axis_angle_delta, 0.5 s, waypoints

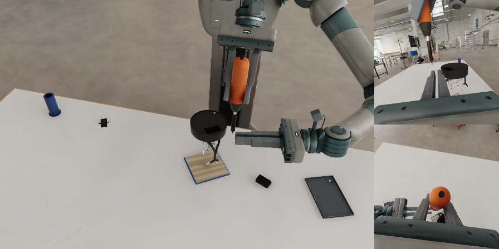R 649 80 1139, 57 0 -82, 0 -100 0, 36. L 622 100 976, 17 -98 -3, -99 -17 0, 7. Base. Camera 1274 125 1626, -71 -19 -68, -26 97 -1

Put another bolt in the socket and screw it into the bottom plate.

right position: -2.3 -8.6 -1.7; rotation: 0.03 0.64 -0.77 0.1; gripper: 2.6
left position: -5.8 -4.0 1.0; rotation: -0.41 0.22 0.89 0.2; gripper: 0.0
